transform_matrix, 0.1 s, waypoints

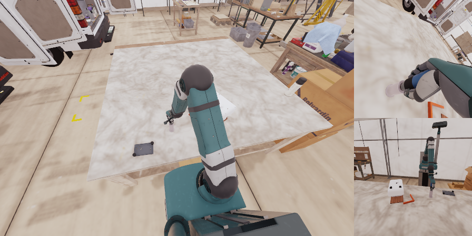R 547 117 136, -5 -8 -100, 95 29 -7, 28, tips 14 26 124, 23 68 125, 6 68 125. Base. Camera 13 161 896, 59 -10 -80, -17 -99 0
matrix: -0.294 0.954 -0.054 0.547 0.954 0.290 -0.075 0.117 -0.056 -0.074 -0.996 0.136; gripper: 0.028; thumb: 0.014 0.026 0.124; index: 0.023 0.068 0.125; middle: 0.006 0.068 0.125
base: 0.000 0.000 0.000

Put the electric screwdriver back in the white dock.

matrix: -0.301 0.953 -0.046 0.546 0.951 0.296 -0.083 0.117 -0.066 -0.068 -0.996 0.130; gripper: 0.013; thumb: 0.017 0.054 0.114; index: 0.021 0.053 0.120; middle: 0.006 0.056 0.120
base: 0.000 0.000 -0.001
